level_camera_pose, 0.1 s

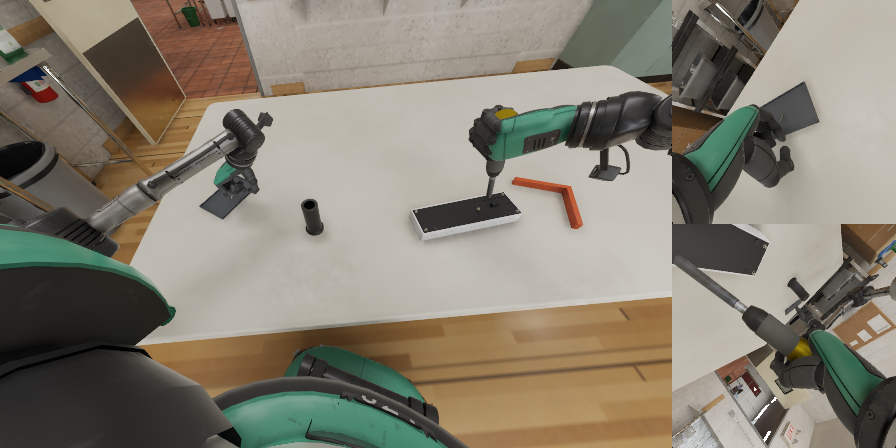R 246 251 395, -32 12 94, -83 44 -34, 0, tips 35 61 104, 20 35 71, 5 35 71, -9 30 66, -21 30 63. L -272 452 429, 9 99 -9, 95 -11 -29, 1, tips 18 -35 106, 19 -59 108, 7 -43 74, -10 -40 66, -21 -39 60. Base. Head 20 46. Camera 487, -5 82 57, 100 6 0
R562563349468512594417544466000t500500500i500500500m500500500r500500500l500500500 L432613357509599491595489471001t500500500i500500500m500500500r500500500l500500500 B500500500 E500500

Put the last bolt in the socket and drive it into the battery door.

R562563349469513594417544466000t499503499i501508484m499510484r499513487l499510484 L423615359503600496599497484001t500500499r500500499
